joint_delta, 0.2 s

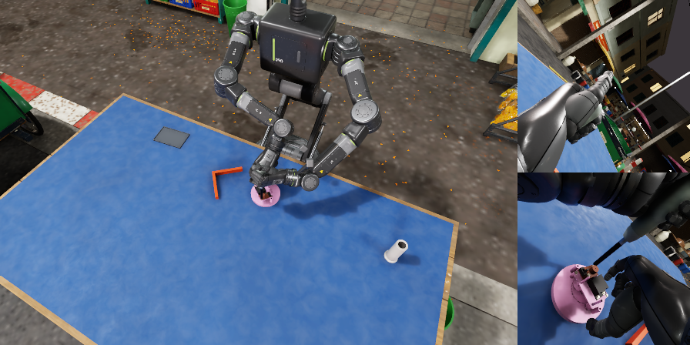R joints 84 -8 -100 70 38 -82 93, 551 122 67, 13 -8 -99, 99 -10 14, 47, tips 15 4 123, 15 89 124, 6 43 74, -10 40 66, -21 39 59. L joints 85 35 -114 63 55 55 129, 619 89 246, -18 -96 24, -98 15 -12, 0, tips 67 -94 79, 22 -42 83, 5 -33 72, -11 -31 68, -28 -42 72. Torso joints 253. Base. Camera 1176 413 1065, -52 -27 -81, -45 89 -1

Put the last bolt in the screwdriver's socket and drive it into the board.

R500500500500500500500499t500501500i500500500m500500500r500500500l500500499 L502501499502499498500500t497499501i501500495m500498494r500497496l500499499 B500500500
